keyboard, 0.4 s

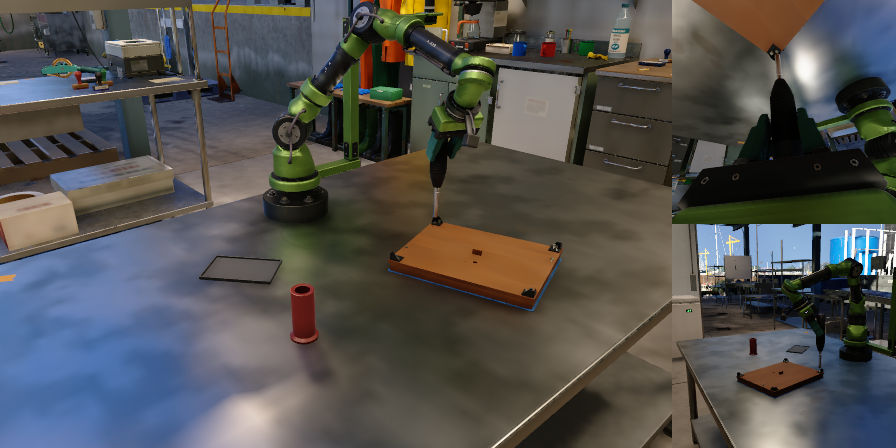R 225 333 1133, -16 83 53, -95 1 -30, 38. Camera 534, -1 40 91, 100 2 0

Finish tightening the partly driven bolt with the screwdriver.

> d3 f1 x10
